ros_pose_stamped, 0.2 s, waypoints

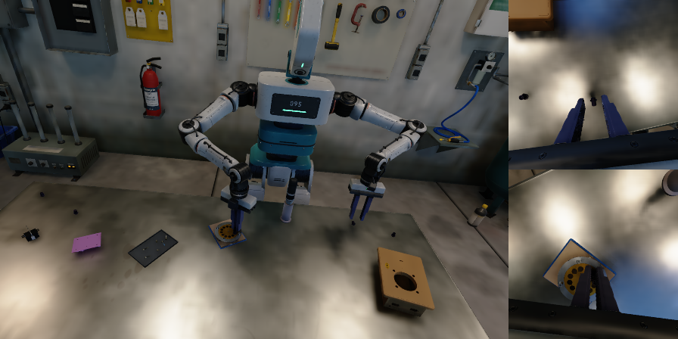R 498 -201 37, -1 0 -100, 49 87 0, 10. L 399 304 56, 10 -1 -99, -10 -100 0, 34. Base. Camera 1304 -185 855, -83 3 -56, -3 100 9
right_pose: {position: {x: 0.4983, y: -0.2009, z: 0.0369}, orientation: {x: -0.256, y: -0.967, z: -0.001, w: 0.003}}
right_gripper: {position: 0.0099}
left_pose: {position: {x: 0.3992, y: 0.3039, z: 0.0564}, orientation: {x: 0.997, y: -0.049, z: 0.052, w: 0.003}}
left_gripper: {position: 0.0341}
base: {forward: 0.0000, left: 0.0000, turn_left: 0.000}

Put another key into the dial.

right_pose: {position: {x: 0.4991, y: -0.2014, z: 0.0369}, orientation: {x: -0.256, y: -0.967, z: -0.001, w: 0.003}}
right_gripper: {position: 0.0249}
left_pose: {position: {x: 0.3995, y: 0.3038, z: 0.0563}, orientation: {x: 0.997, y: -0.049, z: 0.052, w: 0.003}}
base: {forward: 0.0001, left: 0.0000, turn_left: 0.000}
